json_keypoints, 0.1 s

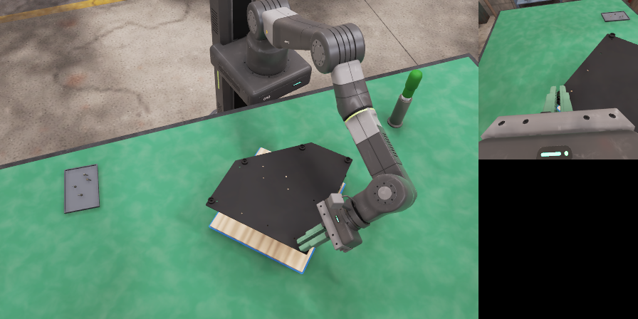R 727 -358 154, -23 -70 -68, -95 30 0, 6. Camera 996 -699 1057, -49 31 -81, 53 85 0
{"arm": {"points": [754.0, -273.8, 235.1, 739.3, -361.6, 153.6, 714.4, -353.6, 153.7]}}

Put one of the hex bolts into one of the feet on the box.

{"arm": {"points": [754.3, -273.9, 232.0, 739.1, -361.6, 150.5, 715.1, -353.9, 150.6]}}
